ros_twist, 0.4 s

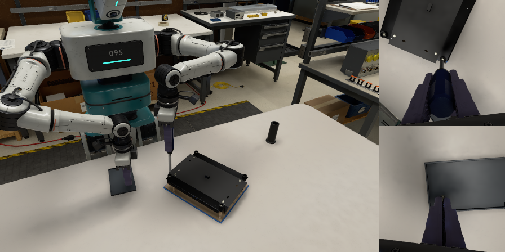R 360 -58 34, 0 0 -100, -94 33 0, 2. L 421 91 211, 0 0 -100, 87 -50 0, 29. Base. Camera 1091 -165 782, -74 37 -57, 43 90 2

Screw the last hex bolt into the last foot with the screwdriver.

right_twist: {linear: {x: 0.011, y: -0.036, z: 0.033}, angular: {x: 0.00, y: 0.00, z: -0.63}}
right_gripper: {position: 0.000}
left_twist: {linear: {x: 0.000, y: -0.001, z: 0.001}, angular: {x: 0.00, y: 0.00, z: 0.00}}
left_gripper: {position: 0.000}
cmd_vel: {linear: {x: 0.000, y: 0.000}, angular: {z: 0.000}}
